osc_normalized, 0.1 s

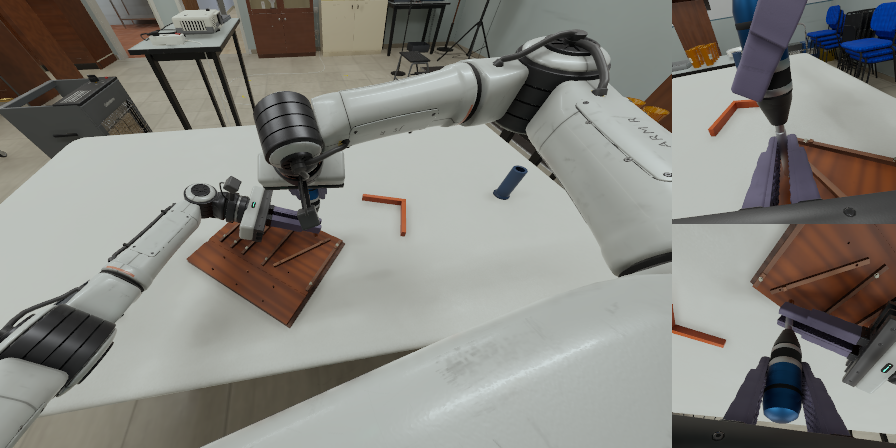R 508 -101 160, 53 -17 -83, 30 95 -1, 37. L 495 -101 64, -30 -89 -34, -94 33 -1, 10. Base. Head -20 50. Camera 142 -26 495, 60 -22 -77, -34 -94 0

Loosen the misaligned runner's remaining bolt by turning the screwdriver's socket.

[0.001, 0.002, 0.000, -0.001, 0.000, 0.091, 0.57, 0.002, -0.001, 0.000, 0.001, 0.000, 0.069, 0.99, 0.000, 0.000, 0.000, 0.000, 0.000]
